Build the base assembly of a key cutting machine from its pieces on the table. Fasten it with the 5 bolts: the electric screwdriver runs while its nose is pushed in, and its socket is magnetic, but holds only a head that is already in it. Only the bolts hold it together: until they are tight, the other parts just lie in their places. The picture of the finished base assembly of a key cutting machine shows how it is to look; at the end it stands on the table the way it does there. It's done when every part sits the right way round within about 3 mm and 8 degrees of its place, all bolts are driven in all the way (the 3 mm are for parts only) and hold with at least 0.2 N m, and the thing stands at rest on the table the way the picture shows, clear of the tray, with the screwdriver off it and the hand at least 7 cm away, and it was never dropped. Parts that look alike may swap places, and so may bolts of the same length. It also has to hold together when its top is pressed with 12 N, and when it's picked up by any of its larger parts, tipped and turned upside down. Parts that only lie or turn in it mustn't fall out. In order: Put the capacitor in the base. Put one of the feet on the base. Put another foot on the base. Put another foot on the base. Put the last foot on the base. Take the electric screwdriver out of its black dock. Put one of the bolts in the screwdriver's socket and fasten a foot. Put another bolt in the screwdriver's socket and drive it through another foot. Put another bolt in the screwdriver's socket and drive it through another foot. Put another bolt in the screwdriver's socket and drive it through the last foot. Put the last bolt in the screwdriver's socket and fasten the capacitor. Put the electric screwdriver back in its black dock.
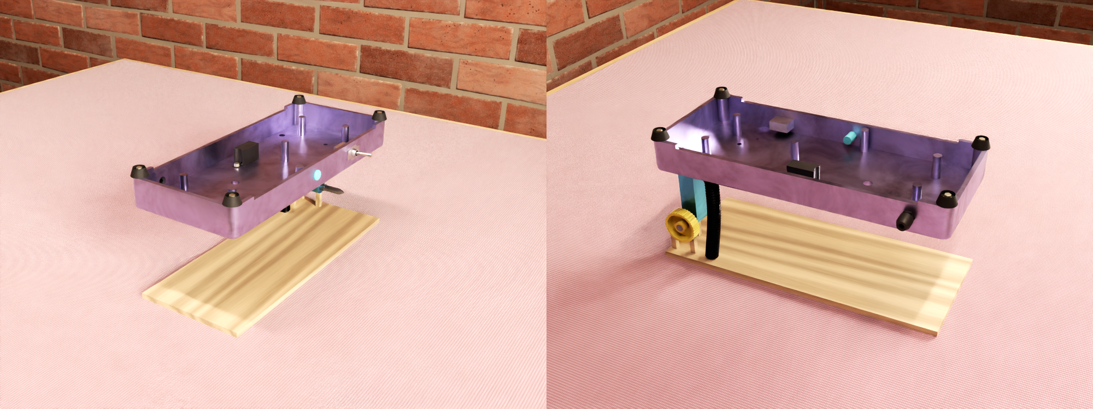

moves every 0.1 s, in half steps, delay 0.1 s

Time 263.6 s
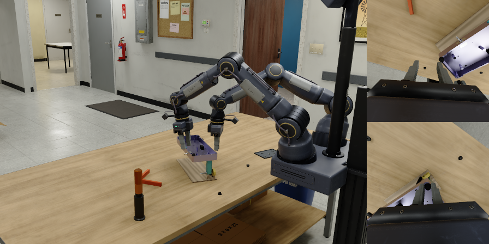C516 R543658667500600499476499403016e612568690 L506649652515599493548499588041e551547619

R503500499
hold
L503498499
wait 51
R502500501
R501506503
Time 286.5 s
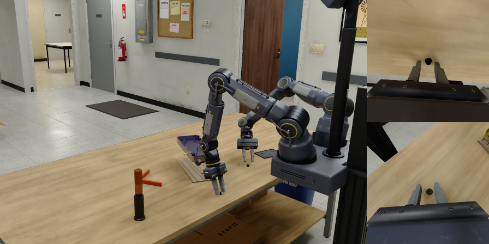C516 R592690709501571429400500499030e645592741 L546696628525594477569500572031e543564627

hold
L503498499500500500497
hold
L503500499500500500497
hold
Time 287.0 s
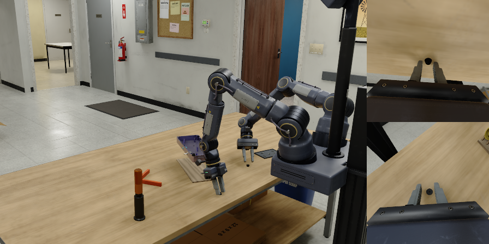C516 R592690709501571429400500499030e645592741 L546696628525594476569500572022e543564627

L501498498500500500497
hold
L501498498502500501497
hold
L503500499500500500497
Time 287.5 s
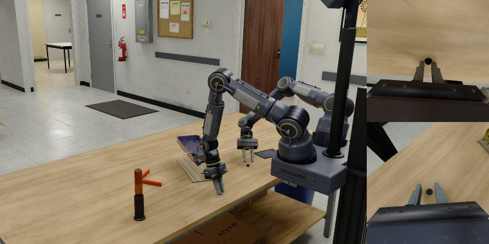C516 R592690709501571429400500499030e645592741 L546696628525594477569499572016e543564627

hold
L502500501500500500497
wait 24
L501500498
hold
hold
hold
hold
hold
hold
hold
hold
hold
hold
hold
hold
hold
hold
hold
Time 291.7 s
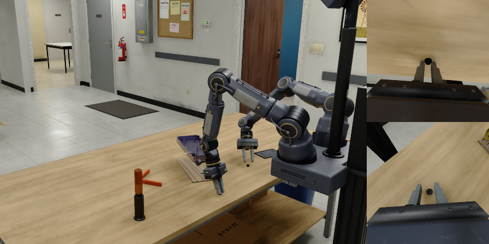C516 R592690709501571429400500499030e645592741 L546696628525594477569499572014e543564626

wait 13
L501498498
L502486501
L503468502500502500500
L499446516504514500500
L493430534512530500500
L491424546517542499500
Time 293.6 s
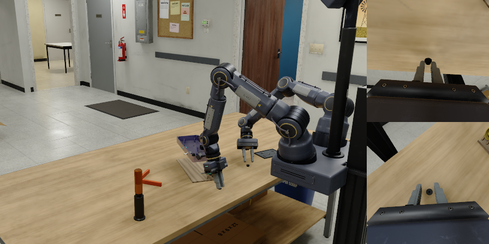C516 R592690709501571429400500499030e645592741 L546688630523595478574498567015e545559625

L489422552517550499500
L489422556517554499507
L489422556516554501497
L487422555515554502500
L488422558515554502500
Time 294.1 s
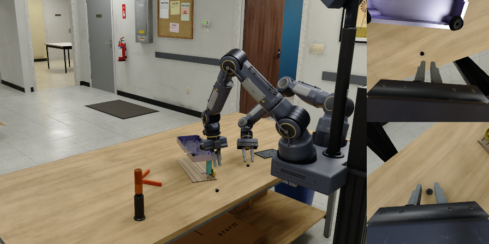C516 R592690709501570429400501499030e645592741 L543668644515598484595490528012e554544617

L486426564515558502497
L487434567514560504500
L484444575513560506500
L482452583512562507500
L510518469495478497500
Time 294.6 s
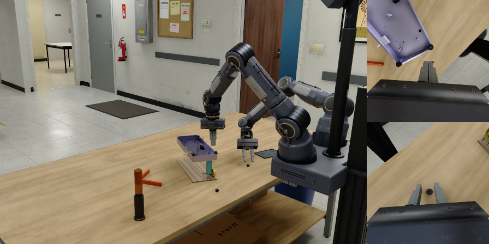C516 R592690709501571429400500499030e645592741 L538648664503600493594494466000e559538613

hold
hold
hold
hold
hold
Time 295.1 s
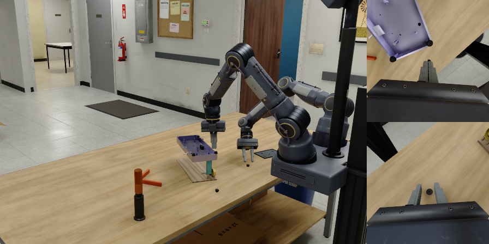C516 R592690709501571429400500499030e645592741 L540652658507599490598492481000e559538613

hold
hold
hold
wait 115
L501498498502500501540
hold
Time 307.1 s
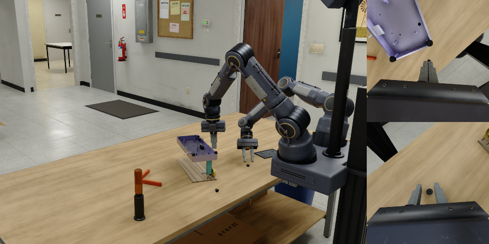C516 R592690709501571429400500499030e645592741 L540652658507599490598492481000e559538613

hold
hold
hold
hold
hold
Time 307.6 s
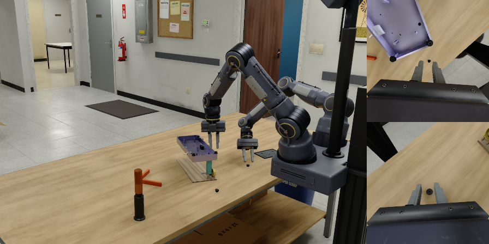C516 R592690709501571429400500499030e645592741 L540652658506599491598492481021e559538612

hold
hold
R500506500 L503494499
R499512502 L503490499
R499514502 L501486498
R500514500 L501486498
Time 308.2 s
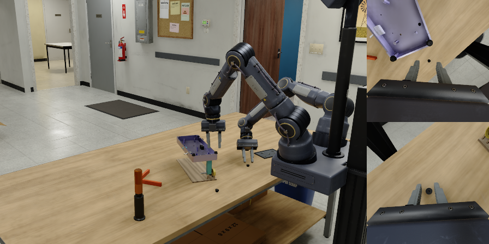C516 R592691709501571429400500499030e645593741 L540651658506599491598492481040e559538612

R500512500 L501486498
R501510498 L502490501
L502494501
hold
R500498500500500500497
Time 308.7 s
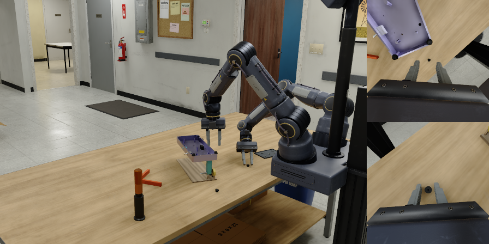C516 R591695709501570429400500499030e644596741 L539648658506599491598492481040e560537611

L502498497
hold
R501500498500500500497
hold
R503498499500500500497
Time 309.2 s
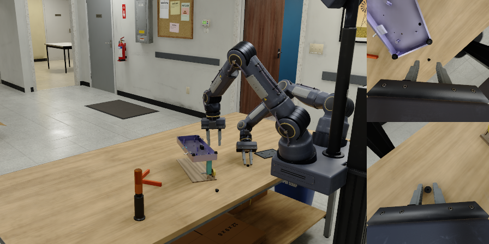C516 R591695709501570429400501499024e644596741 L540648658506599491598492481040e560537611

hold
R503498499500500500497
hold
R501500498502500501497
hold
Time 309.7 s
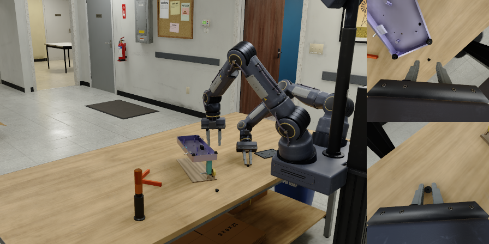C516 R591695709501570429400501499018e644596741 L540648658506599491598492481040e560537611

R501498498500500500500
hold
hold
hold
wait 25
L502498501500498500500
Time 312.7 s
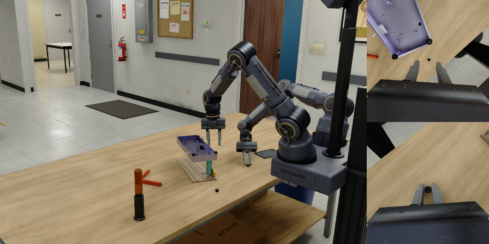C516 R591694709501571429400501499018e644596741 L540648658506599491598492481040e560537611

R501486498 L508500510500486496500
R501472498498500503500 L516502519502474489500
R498460499493494515500 L523504531502458485500
R496454500489490526500 L529504541501444479503
R493454500481486538500 L533504546500438474500
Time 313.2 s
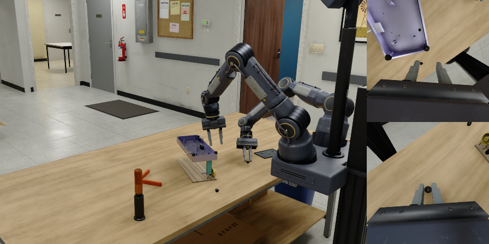C516 R591688709498568427400493497018e646593742 L543649664517598495598483506040e559538613

R492456502478482547500 L535506550496434472497
R492458502479484553500 L536506553491434469500
R491456499480486556500 L537504554488434467500
R490456501480488558500 L537504554486436466497
R492456502483490558500 L535502554483440466500
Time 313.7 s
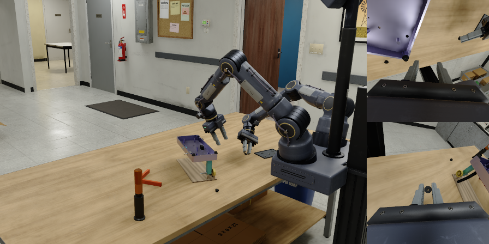C516 R588676710482548414416447488018e658598748 L552650678545589506568462563039e554546620

R492454502485494559500 L536502555479440461497
R491454504486496557500e544550508 L536502555476442459500
R492454502487498560500 L536504553471444459497
R491456504489502559500 L534502551470448458500
R491456504492504559500 L532500550468452457497
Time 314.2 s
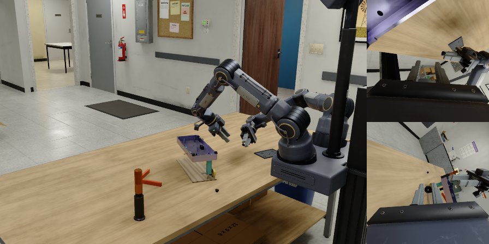C516 R586664711465522409458410495018e671610751 L562651693568571518509467594034e549556629

R490460501494506555500 L532502548466454456500
R489466491495508546500 L534504544467462458500
R487474480495508535500 L536508536473472467500
R485484474497504520500 L536512525484484481500
R489494477 L531514514494494494500
